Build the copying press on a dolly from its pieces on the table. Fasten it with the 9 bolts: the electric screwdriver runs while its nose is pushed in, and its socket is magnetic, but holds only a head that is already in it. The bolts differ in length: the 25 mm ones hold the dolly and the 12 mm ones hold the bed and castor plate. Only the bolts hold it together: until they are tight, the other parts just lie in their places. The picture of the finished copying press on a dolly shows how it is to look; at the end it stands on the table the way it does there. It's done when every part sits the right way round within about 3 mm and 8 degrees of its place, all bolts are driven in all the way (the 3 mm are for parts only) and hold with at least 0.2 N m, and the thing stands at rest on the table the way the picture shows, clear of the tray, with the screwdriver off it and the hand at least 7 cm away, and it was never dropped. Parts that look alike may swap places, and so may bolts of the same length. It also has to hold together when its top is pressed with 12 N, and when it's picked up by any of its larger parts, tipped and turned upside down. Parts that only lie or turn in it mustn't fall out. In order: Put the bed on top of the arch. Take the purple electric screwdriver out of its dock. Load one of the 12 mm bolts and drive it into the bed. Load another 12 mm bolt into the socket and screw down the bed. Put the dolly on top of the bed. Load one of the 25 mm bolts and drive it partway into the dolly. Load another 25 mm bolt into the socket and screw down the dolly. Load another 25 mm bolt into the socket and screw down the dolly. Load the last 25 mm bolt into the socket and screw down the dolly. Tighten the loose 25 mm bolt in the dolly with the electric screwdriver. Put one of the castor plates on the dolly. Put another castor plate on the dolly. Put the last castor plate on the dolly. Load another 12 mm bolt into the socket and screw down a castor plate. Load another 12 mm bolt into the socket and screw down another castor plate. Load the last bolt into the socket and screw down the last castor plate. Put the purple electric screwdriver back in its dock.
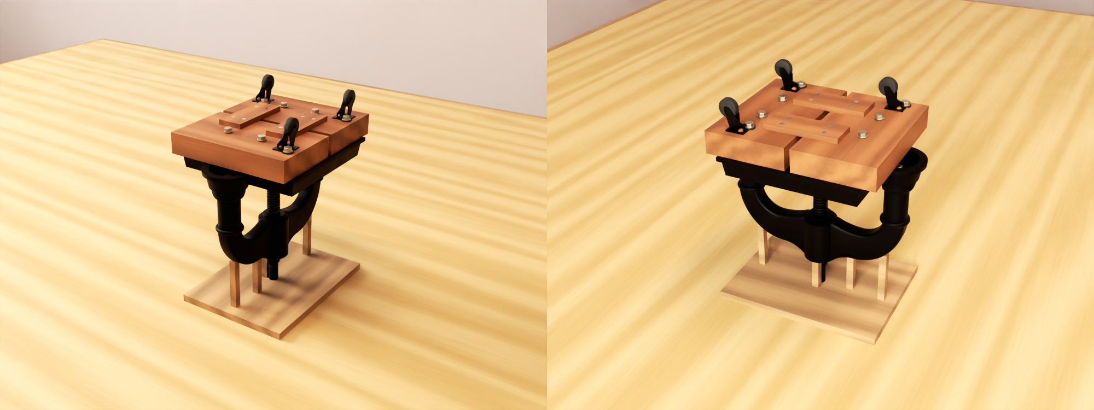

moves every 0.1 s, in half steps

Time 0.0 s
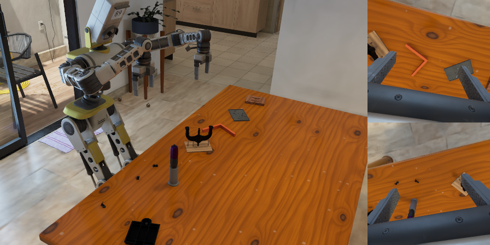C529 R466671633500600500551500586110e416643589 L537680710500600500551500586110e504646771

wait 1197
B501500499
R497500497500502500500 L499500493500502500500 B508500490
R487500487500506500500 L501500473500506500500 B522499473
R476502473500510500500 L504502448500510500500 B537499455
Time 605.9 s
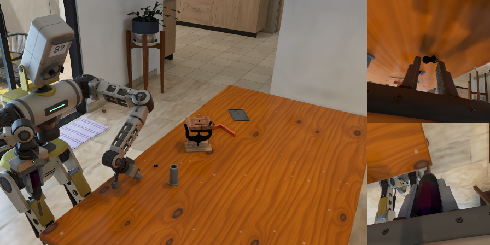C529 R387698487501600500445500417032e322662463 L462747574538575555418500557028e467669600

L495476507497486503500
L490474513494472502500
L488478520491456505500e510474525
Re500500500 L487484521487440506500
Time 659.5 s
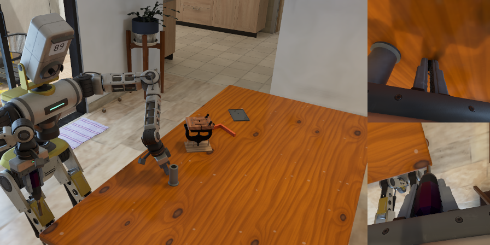C529 R387698487501600500445500417032e322661463 L495750583533594513463500593006e473660637

hold
hold
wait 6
Le498546525
Re500498500
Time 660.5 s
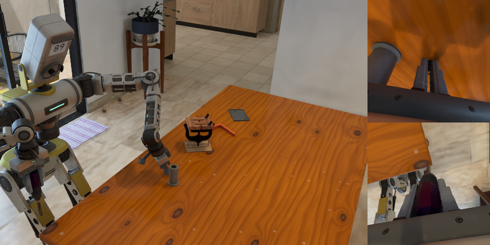C529 R387698487501600500445501417032e322662463 L495750583533594513463501593006e473663639

Le499518511
hold
hold
hold
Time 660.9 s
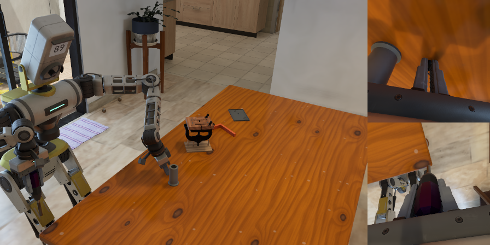C529 R387698487501600500445500417032e322661463 L495750583533594513463501593006e473666641

hold
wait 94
L498500501
L498492501
L495480507500494503500
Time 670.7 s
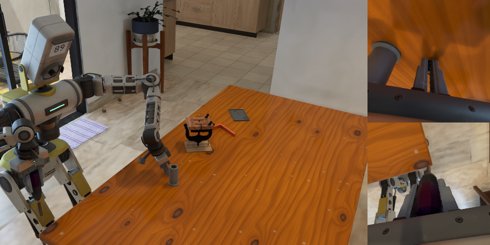C529 R388698487501600500445500417032e322661463 L495749584533594513462500593006e473665641

L490464513498486507500
L481450521495472509500
L467440530491454515500
L460438533487438519500
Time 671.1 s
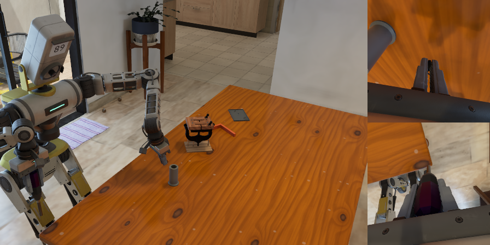C529 R387698487501600500445500417032e322661463 L490738589521597515439501580006e471661647

L459440532482428520500
L463444525477422519500
L471448516474418516500e476488556
L484452506472418513500
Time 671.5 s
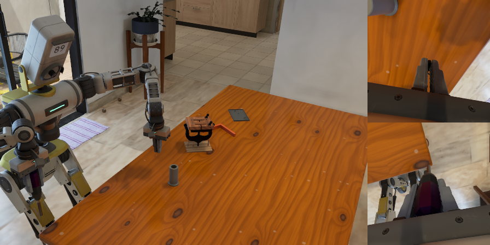C529 R387698487501600500445500417032e322662463 L483726593502600503405501532006e467659660

L499454498471420509500
L517456499470420504500
L534460500470418499500
L549460506471418493500e475498542
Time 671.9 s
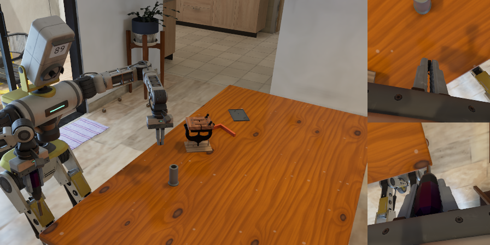C529 R388698487501600500445500417032e322662463 L488717593505598482404500472006e461659670

L563462513471418487500
L571466527473420483500
L578470542478420479500
L581466558481422477500
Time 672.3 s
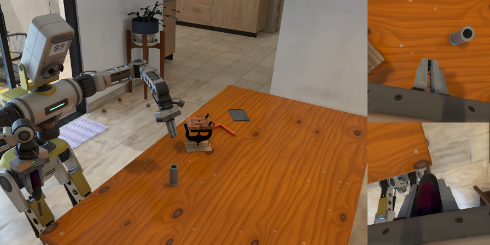C529 R387698487501600500445500417032e322661463 L504709600531592475437500422006e456660678

L578470570485424476500
L573476582488428476500
L567482590492432475500
L555492592497438477500
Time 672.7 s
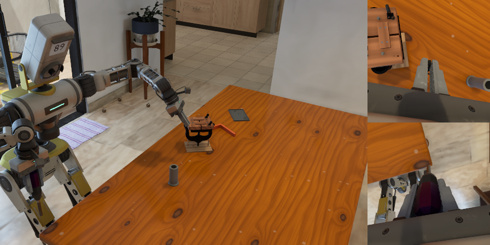C529 R387698487501600500445500417032e322661463 L519704618557582491485500401006e450662684

L542502585499446480500
L530510568500458484500
L519516549501472489500
L511518530501484494500
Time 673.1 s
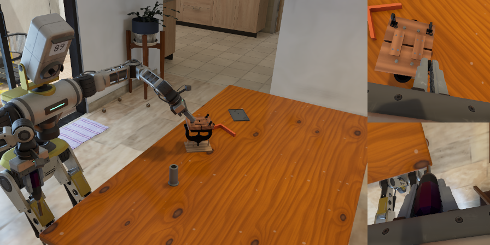C529 R388698487501600500445500417032e322661463 L525707632565576508512500401006e448663686

L505516512
L500510503
hold
L500502500500500500500
hold
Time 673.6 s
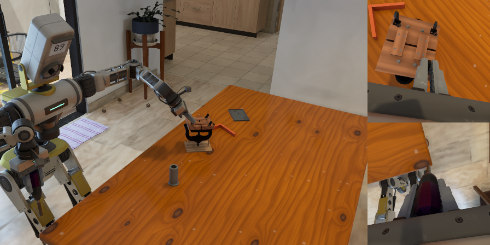C529 R387698487501600500445500417032e322661463 L525709633565576509514500401006e448664686

hold
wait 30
L500502500
L500506500
L500508500
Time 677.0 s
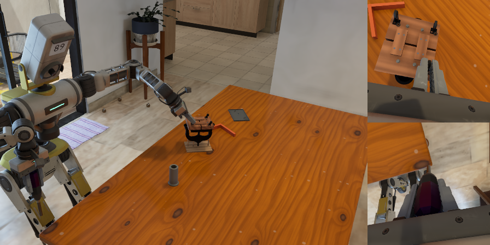C529 R387698487501600500445500417032e322661463 L525709632565576509514500401006e448664686

L500508500
L500506500
L500506500
L501506502
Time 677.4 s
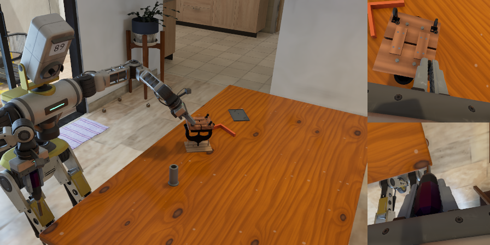C529 R387698487501600500445500417032e322661463 L525711632565576509514500401006e448664686

L501506502
L500504500
L500504500
L500506500
hold
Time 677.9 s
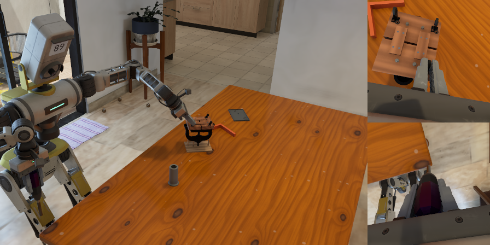C529 R387698487501600500445500417032e322661463 L526711633565575509514500401006e448664686

hold
hold
hold
Le500516500
Re502506499
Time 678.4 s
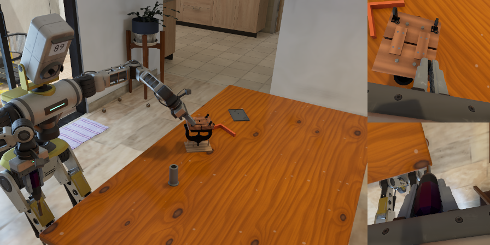C529 R387698487501600500445501417032e322662463 L526711633565575509514500401006e448665686

Le500506500
Re498494501
hold
hold
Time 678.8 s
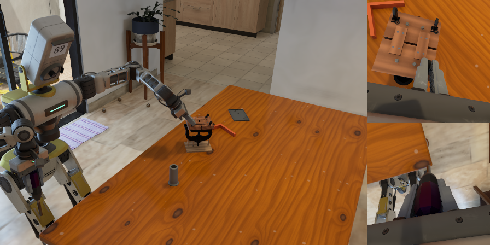C529 R387698487501600500445500417032e322662463 L526711633565575509514500401006e448666686

hold
hold
hold
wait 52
R500492500 L498504501500500500514
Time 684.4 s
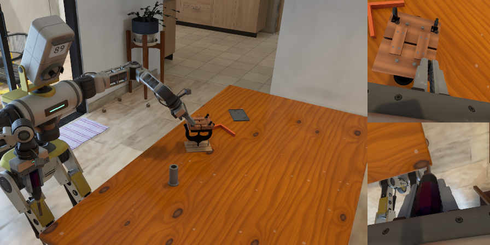C529 R387698487501600500445500417032e322662463 L526711633565575509514500401006e448666686

R501464502 L498502501500500500509
R501436502 L500496500
R501422502 L494490499
R500422503 L485482497500500503500
